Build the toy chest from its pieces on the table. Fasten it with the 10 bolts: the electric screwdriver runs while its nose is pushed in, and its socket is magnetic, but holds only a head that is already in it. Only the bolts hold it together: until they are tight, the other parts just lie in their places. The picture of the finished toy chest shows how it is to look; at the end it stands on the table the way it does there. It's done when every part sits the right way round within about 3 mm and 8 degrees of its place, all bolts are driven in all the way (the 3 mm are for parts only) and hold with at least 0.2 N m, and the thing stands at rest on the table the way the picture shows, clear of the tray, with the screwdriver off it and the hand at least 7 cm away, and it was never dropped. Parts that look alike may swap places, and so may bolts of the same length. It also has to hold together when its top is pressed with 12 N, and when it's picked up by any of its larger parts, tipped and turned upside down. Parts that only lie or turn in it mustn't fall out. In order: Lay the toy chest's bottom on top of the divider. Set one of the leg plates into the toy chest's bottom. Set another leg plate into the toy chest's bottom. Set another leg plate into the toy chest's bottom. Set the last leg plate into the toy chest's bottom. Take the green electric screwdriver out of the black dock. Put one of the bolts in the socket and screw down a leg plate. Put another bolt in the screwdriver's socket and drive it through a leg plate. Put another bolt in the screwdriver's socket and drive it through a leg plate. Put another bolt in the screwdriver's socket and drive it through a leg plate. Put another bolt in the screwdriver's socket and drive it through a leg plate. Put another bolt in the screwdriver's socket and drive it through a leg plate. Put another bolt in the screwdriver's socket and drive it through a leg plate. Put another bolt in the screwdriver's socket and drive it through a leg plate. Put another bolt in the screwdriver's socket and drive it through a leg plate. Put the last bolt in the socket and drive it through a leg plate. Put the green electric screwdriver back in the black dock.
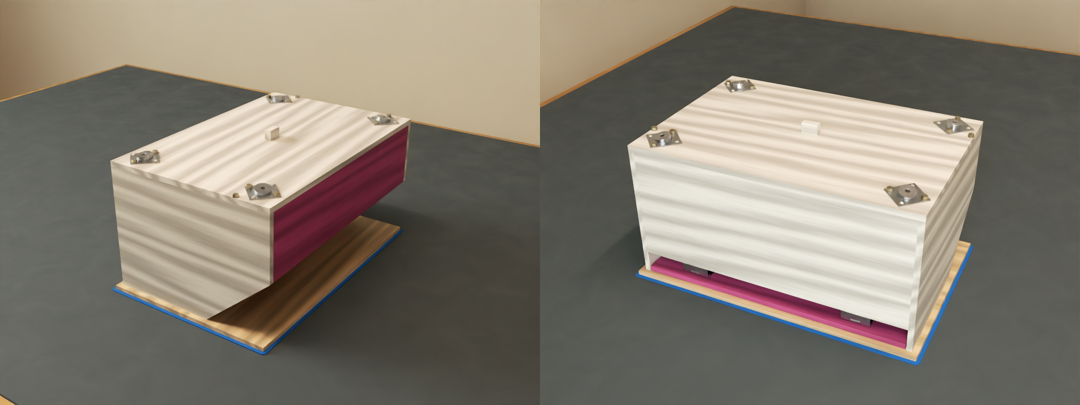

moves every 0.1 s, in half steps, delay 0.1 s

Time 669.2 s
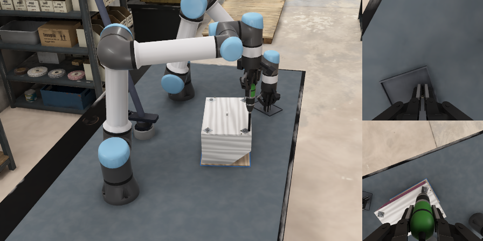C532 R558703618500600500439500420035 L596784720497600499405496470005

hold
hold
L498502501
hold
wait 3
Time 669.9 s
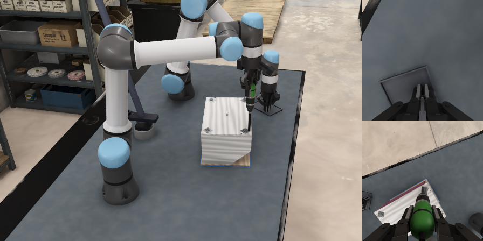C532 R558703618500600500439500420035 L596784720497600499405497470005

hold
hold
hold
L500502500501500502495
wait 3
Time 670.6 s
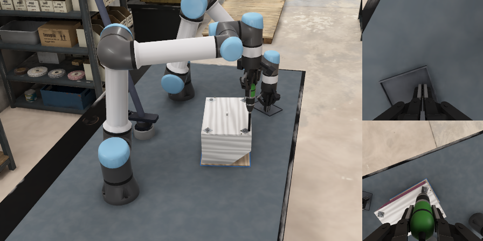C532 R558703618500600500439500420035 L596784720496600499405496470002

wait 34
R500512500
hold
hold
hold
hold
hold
hold
hold
hold
R500510500 L500498500500498500500
R502506499 L499490498498494501500
R500500500 L497478497495488504500
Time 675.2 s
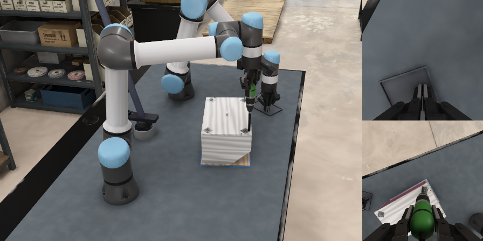C532 R558703618500600500439500420035 L596784720496600499405496469002

R500494500 L491464495490478511500
R500490500 L488452492484466518500
R500484500 L483444486481454526500
R499476503 L476440482480446533500
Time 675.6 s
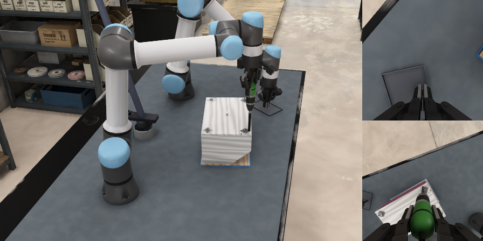C532 R558701618500600500439500420035 L593776718488599489414484452002

R498476510 L469444477480442538500
R496478520500496500500 L468446473480442542500
R494474534500492500500 L467448471484442547500
R491466551500486500500 L464450470486444551500
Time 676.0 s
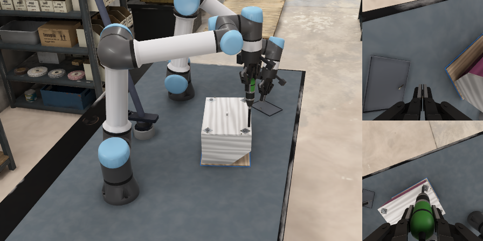C532 R558696621500600500441500419035 L587764713471590467449456426002

R489466567500478500500 L462452469488448554500
R486468579500472500500 L460452466489450558500
R482474585500470500500 L460456466493454561500
R480478589501468502500 L458458467494456562500
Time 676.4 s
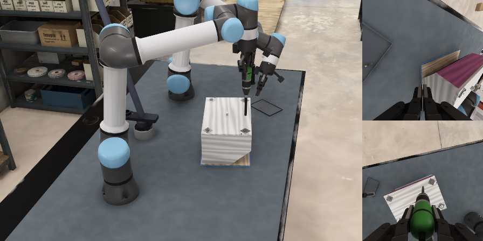C532 R555690636501600499456500410035 L578753706456572447501441419002

R480480589501468502500 L458460467495460566500
R482484585501468502500 L457462465498464567500
R482484585502468499500 L454464462500468571500
R484488585502470499500 L453466460500472571500
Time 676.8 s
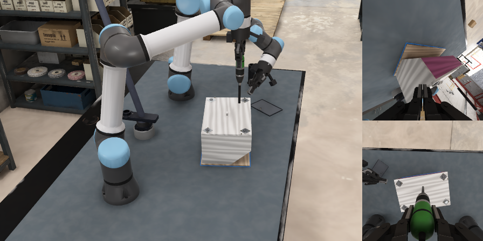C532 R551686655500600499479499402035 L569745699445548431550453427002

R487488577502474499500 L455470459502478570500
R489494567501480502500 L456474457502484565500
R492496554501488502500 L457480456501488555500
R494500540500494500500 L460486457500492542500
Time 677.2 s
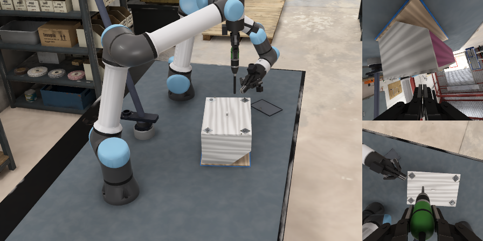C532 R548684671500600500496500400035 L559739689440521423576486436002

R496502524 L466490461499494527500
R497502512 L473494466500498515500
L483498477
L490500487
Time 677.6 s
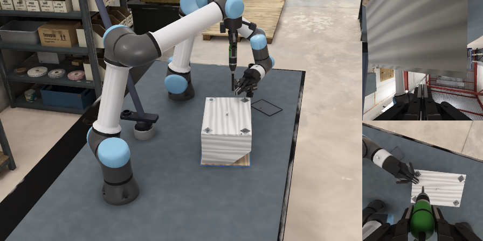C532 R547685676500600499498499400035 L552737681439511421579500439002

hold
hold
hold
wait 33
L499500498504500498500
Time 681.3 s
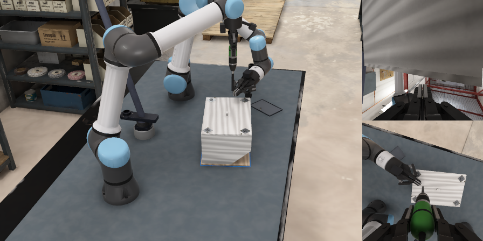C532 R547685676500600500498500400035 L551737681439511421579500439002

L498500501505500496500
L498498501505498496500
L499498503505498496500
L498498501505500496500
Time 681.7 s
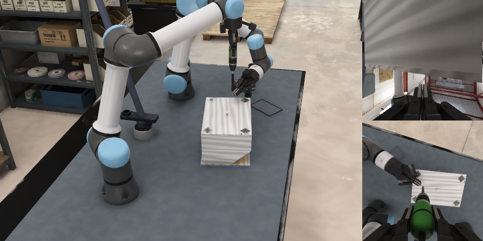C532 R547685676500600500498500400035 L551737681440515421580500440002

hold
L500500500502500499500
hold
hold
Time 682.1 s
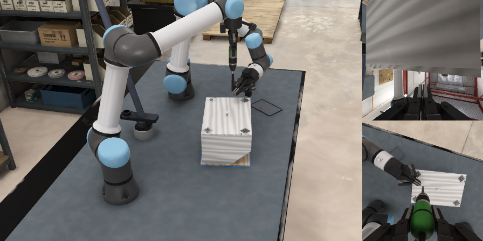C532 R547685676500600500498500400035 L551737681440517422580500439002

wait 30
R502500504
R506500508
R509504514
R509506515
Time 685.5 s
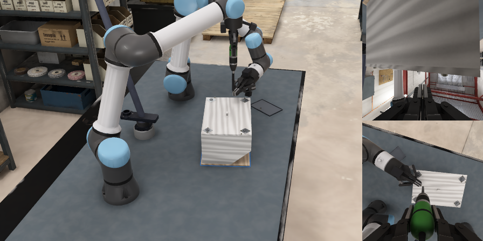C532 R548685677500600499498499400035 L551737681440517422580500439002

R506506513
R503504507
hold
hold
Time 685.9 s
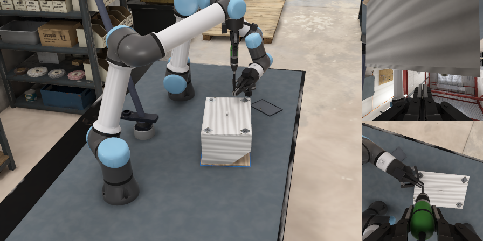C532 R549687679500600499498499400035 L551737681440517422580500439002

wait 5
R500500500
R500502500
R500504500500504500500
R500504500500518500500
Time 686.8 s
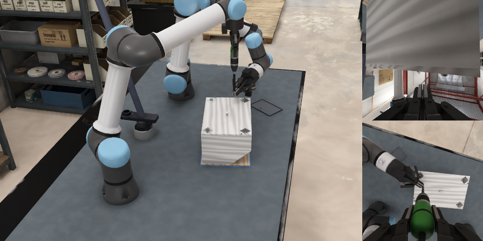C532 R549687679500600500497500400035 L551737681440518422580500439002

R500504500500532500500
R500502500500538500500
R500502500500540500500
R500502500500540500500
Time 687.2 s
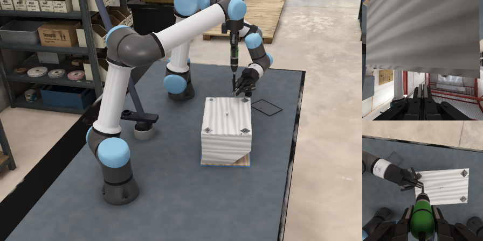C532 R549687679500600499474500403035 L551737681440518422580500439001

R499502498502538499500
R501500497502538499500
R502500499501540502500
R502502499500538500500
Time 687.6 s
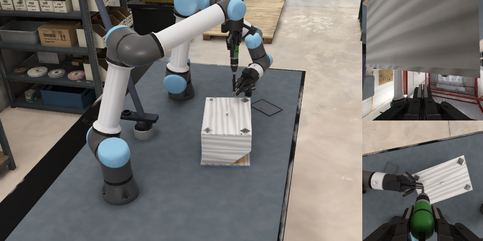C532 R549687679500600500447500415035 L551737681440518422580500439002

R500500500500538500500
R500500500500538500500
R501500502500540500500
R500498500500540500500
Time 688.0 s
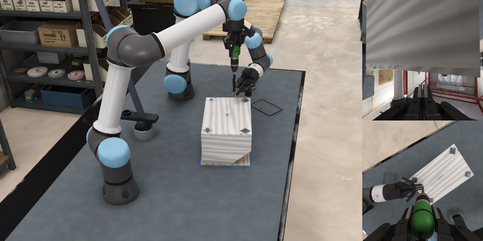C532 R549687679500600500425500434035 L551737681440518422580500439002

R500500500502538499500
R499500498502538499500
R499500498500538500500
R499500498500538500500
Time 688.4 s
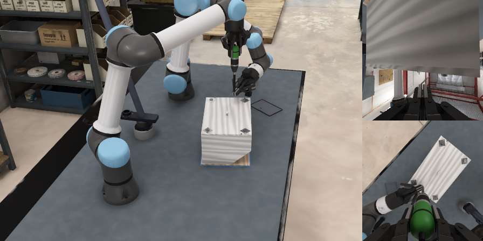C532 R549688679501600500409500459035 L551737681440518422580500439002

R499500498500530500500
R500500500500508500500
R500500500500492500500
R500500500500498500500
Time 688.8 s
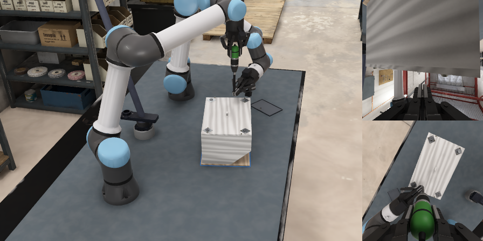C532 R549688678501600500404500472035 L551737681440518422580500439002

R500500500500506500500
R500500500500502500500
R500500500500494500500
hold
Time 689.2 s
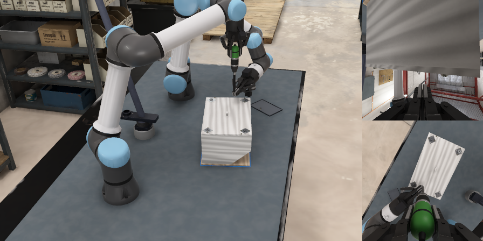C532 R549688678501600500404500473035 L551737681440518422580500439002

hold
hold
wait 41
L500500500500500500514
L500500500500500500507
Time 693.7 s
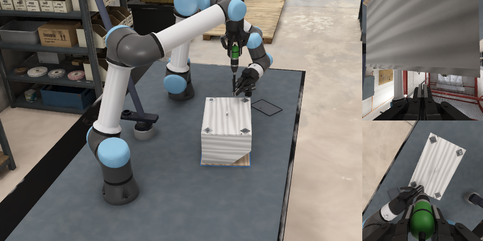C532 R549688678501600500404500471035 L551737681440518422580500439005

hold
hold
R500496500 L503500503499500498500
R500490500 L509500509499502494500
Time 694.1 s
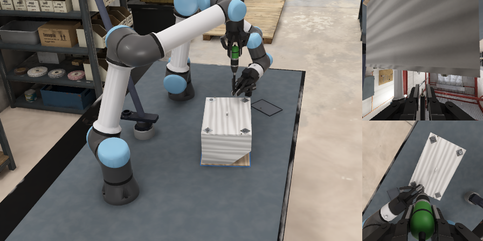C532 R549688678501600500404500471035 L551737681440518422580499439013

R500484500 L516500521496504482500
R500480500 L526502532492508468500
R503480501 L532504540490512454500
R500480500 L534506546486518441500
